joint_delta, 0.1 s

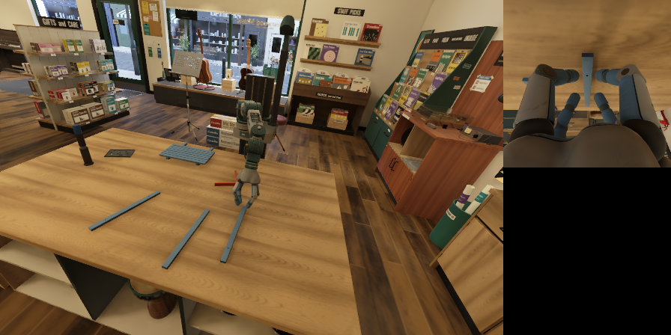R joints 1 -24 69 45 13 40 -34, 846 186 60, 47 0 -88, 61 72 33, 46, tips 0 -32 157, 33 0 158, 0 33 157, -33 0 157. Torso joints 560. Base. Camera 1578 340 695, -84 -16 -51, -24 96 10

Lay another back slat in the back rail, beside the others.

R466547550434495511488501i500500500m500500500r500500500 B500500500
